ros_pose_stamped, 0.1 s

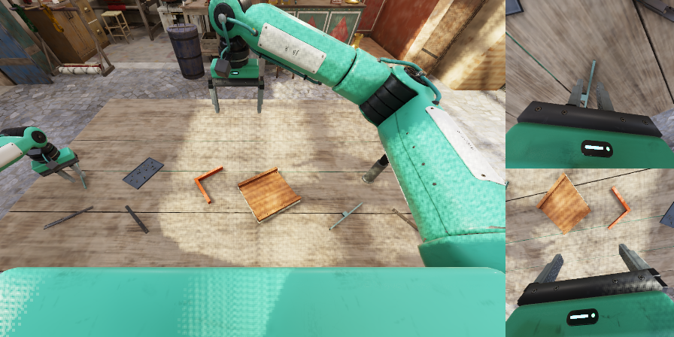R 576 44 339, 0 0 -100, 0 100 0, 110. L 543 719 42, 0 0 -100, -66 75 0, 26. Base. Head 0 52. Camera 130 3 631, 61 0 -79, 0 -100 0
right_pose: {position: {x: 0.5765, y: 0.0443, z: 0.3390}, orientation: {x: 0.000, y: -1.000, z: 0.001, w: 0.002}}
right_gripper: {position: 0.1100}
left_pose: {position: {x: 0.5428, y: 0.7186, z: 0.0424}, orientation: {x: -0.353, y: 0.936, z: -0.001, w: 0.001}}
left_gripper: {position: 0.0263}
base: {forward: 0.0000, left: 0.0000, turn_left: 0.000}
head: {pan: 0.000, tilt: 0.908}

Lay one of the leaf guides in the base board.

right_pose: {position: {x: 0.5765, y: 0.0442, z: 0.3390}, orientation: {x: 0.000, y: -1.000, z: 0.001, w: 0.002}}
left_pose: {position: {x: 0.5427, y: 0.7194, z: 0.0338}, orientation: {x: -0.353, y: 0.936, z: 0.003, w: 0.001}}
left_gripper: {position: 0.0183}
base: {forward: 0.0000, left: 0.0002, turn_left: 0.000}
head: {pan: 0.002, tilt: 0.908}
